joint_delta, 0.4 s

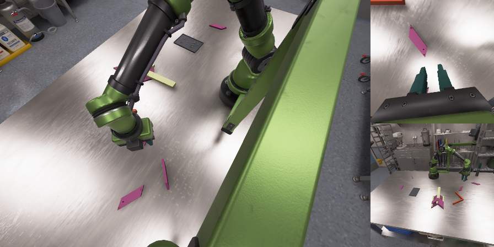R joints -47 35 26 92 -36 67 -74, 189 418 854, 1 -1 -100, -72 -69 0, 28. Camera 11 450 1282, 21 -34 -92, -85 -52 0

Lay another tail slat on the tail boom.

R424546556481445497643510
